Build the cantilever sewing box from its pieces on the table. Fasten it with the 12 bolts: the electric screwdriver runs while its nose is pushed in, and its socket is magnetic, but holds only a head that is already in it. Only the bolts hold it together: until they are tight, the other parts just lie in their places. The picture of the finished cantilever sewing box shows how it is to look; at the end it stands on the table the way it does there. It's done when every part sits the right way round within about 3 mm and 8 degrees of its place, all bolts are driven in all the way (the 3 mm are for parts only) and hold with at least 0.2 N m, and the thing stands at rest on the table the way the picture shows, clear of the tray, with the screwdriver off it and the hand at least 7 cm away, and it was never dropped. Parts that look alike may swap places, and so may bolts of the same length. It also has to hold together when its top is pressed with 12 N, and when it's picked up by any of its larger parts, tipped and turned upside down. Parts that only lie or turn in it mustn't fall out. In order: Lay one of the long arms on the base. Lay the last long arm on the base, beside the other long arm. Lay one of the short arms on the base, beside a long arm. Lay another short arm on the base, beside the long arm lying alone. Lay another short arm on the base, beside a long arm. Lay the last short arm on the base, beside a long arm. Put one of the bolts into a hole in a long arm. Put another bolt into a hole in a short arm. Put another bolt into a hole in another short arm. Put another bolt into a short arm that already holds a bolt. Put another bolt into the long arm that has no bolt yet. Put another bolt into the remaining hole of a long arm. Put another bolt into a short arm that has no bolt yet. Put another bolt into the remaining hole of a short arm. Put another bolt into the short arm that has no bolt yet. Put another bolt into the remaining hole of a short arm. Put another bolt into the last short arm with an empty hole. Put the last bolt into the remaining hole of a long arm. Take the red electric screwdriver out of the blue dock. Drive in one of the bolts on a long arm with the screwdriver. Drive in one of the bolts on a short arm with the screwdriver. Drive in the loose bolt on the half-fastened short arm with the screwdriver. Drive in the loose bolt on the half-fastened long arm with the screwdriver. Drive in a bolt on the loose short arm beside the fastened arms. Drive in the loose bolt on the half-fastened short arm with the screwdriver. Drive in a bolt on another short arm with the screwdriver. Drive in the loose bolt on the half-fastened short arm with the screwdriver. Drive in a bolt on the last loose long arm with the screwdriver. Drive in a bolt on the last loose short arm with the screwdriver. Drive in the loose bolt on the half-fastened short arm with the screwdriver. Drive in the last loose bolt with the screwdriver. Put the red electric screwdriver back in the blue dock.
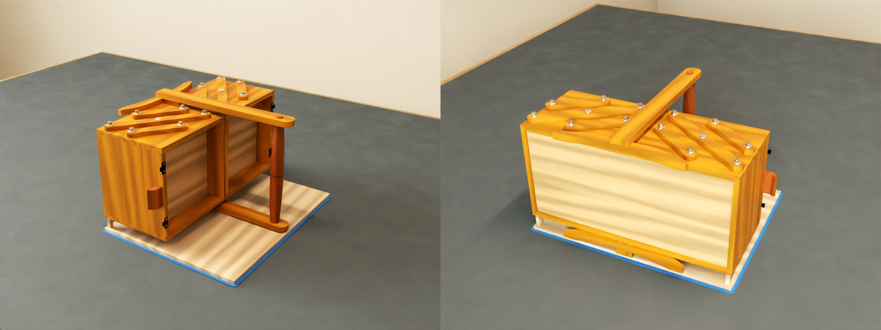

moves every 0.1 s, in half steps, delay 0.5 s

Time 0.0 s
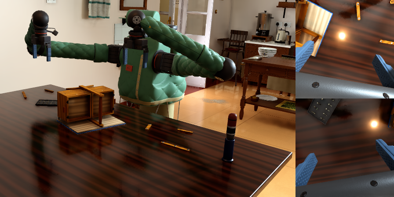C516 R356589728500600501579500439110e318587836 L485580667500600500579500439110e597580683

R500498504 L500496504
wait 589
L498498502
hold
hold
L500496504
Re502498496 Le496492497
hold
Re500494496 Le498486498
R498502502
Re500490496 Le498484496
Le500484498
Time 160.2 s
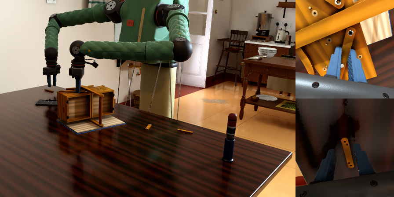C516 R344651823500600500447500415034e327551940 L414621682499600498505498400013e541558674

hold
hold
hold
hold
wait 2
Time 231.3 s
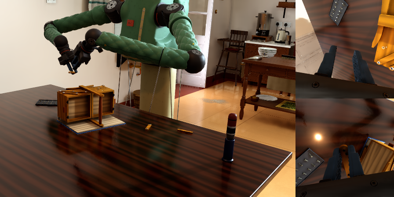C516 R391616782549579463581443486014e322563922 L404590704444571543526564428031e560573681

R513414444485508445500 L491454574551494522500e484584550
R513418444486506449500e530606450 L488458568536498516500
R515418440488504453500e549638438 L485466558520500512500
R516428446490502465500e552632431 L488478538509500505500
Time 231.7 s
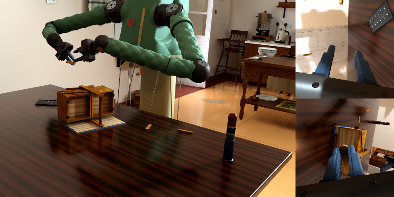C516 R392598772569551448553416488014e323565922 L403580719426537557516591462036e567587688

R517442454494502481500e532584434 L498490518
R515462470497502490500
L504496502
R504494500
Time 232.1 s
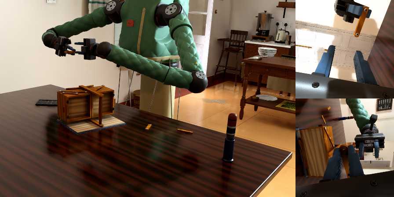C516 R394580760579517441518402495014e327579916 L401571734421505561503600496036e566603697

R502498502
hold
hold
hold
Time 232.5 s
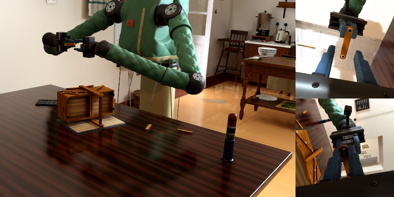C516 R397568750579500439500400500014e333596905 L399568739421501561501600500036e564604698

hold
hold
hold
hold
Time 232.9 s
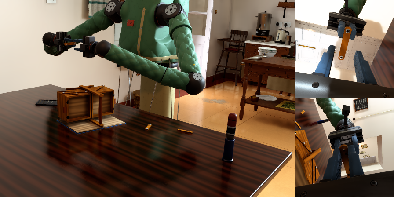C516 R397567750579500439500400500014e333597904 L399568739421501561501600500036e563604698

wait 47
L500498502500500500491
L487498512
L476498519502500500488
L471498524
L473498523
L480498519
L488498514
